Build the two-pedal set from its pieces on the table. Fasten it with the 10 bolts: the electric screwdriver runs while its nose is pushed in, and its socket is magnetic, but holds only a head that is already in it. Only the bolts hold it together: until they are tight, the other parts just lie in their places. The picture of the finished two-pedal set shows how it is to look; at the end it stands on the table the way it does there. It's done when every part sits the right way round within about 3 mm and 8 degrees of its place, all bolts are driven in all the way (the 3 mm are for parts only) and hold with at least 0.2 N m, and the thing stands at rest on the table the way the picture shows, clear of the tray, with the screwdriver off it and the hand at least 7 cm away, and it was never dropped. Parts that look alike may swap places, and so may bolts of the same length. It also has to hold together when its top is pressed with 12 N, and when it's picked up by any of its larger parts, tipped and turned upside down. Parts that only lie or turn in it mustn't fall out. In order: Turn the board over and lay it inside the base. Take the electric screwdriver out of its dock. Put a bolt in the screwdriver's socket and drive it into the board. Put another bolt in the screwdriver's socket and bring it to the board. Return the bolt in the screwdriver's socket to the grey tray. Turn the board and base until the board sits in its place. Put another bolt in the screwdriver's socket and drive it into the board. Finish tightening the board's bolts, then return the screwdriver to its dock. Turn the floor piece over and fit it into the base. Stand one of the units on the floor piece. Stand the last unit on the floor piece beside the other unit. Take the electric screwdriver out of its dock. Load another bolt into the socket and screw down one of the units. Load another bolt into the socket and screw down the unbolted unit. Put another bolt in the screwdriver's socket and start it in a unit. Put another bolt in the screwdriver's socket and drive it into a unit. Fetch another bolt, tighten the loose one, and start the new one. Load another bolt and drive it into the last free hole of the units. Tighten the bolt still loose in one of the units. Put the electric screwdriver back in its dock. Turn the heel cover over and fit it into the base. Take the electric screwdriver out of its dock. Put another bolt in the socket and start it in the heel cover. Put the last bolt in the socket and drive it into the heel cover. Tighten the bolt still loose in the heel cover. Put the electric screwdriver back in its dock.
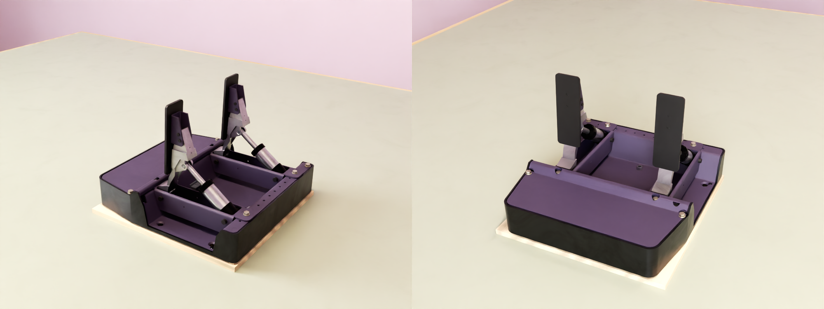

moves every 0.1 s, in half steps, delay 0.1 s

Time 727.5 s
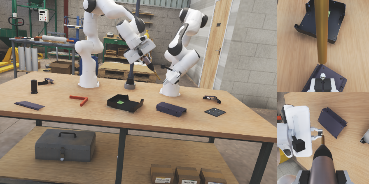C517 R516552585566575499425566500037e413471668 L547587585436577501501500600002e598472672

hold
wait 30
R503498501
R505498502
R509502501
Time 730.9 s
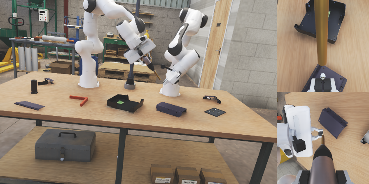C517 R516552585566575499425566500037e413471668 L547587585436577501501500600002e598472672

R511506500
R511510500
R508508499
R504506501
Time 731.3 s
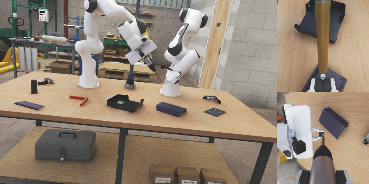C517 R518554585566575499425566500037e415472667 L547587585436577501501500600002e598472672

R504500501
hold
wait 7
R500500500
R500502500
